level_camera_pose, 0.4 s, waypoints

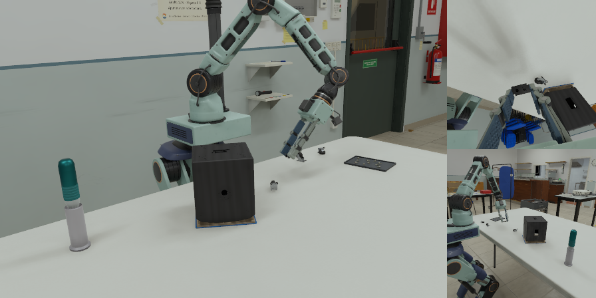R 199 364 1190, -58 77 -26, 34 -6 -94, 39. Base. Camera 1216, -1 28 96, 100 5 0
R550591547442577474534494406039 B500500500

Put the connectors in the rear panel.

R542574533447585492492485401034
